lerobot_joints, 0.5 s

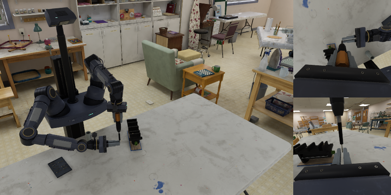R joints 38 96 57 87 45 15 25, 580 69 128, 43 90 -6, 90 -43 -1, 7. L joints -42 57 -53 58 22 81 142, 585 79 307, 0 1 -100, -65 -76 -1, 28. Torso joints 549. Base. Camera 1550 -423 1081, -70 52 -50, 59 81 1
{"right_j1.pos": 38.2, "right_j2.pos": 96.3, "right_j3.pos": 56.5, "right_j4.pos": 87.1, "right_j5.pos": 45.0, "right_j6.pos": 15.2, "right_j7.pos": 25.5, "right_grip.pos": 7, "left_j1.pos": -41.8, "left_j2.pos": 57.1, "left_j3.pos": -52.9, "left_j4.pos": 58.1, "left_j5.pos": 21.8, "left_j6.pos": 81.1, "left_j7.pos": 141.5, "left_grip.pos": 25, "t1.pos": 549.1, "forward.pos": 0.0, "left.pos": 0.0, "turn_left.pos": 0.0}

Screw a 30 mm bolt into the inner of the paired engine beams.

{"right_j1.pos": 39.4, "right_j2.pos": 95.1, "right_j3.pos": 56.0, "right_j4.pos": 88.6, "right_j5.pos": 45.0, "right_j6.pos": 15.0, "right_j7.pos": 25.6, "right_grip.pos": 8, "left_j1.pos": -41.4, "left_j2.pos": 56.0, "left_j3.pos": -52.2, "left_j4.pos": 58.0, "left_j5.pos": 20.6, "left_j6.pos": 81.8, "left_j7.pos": 137.2, "left_grip.pos": 0, "t1.pos": 549.3, "forward.pos": 0.0, "left.pos": 0.0, "turn_left.pos": 0.0}
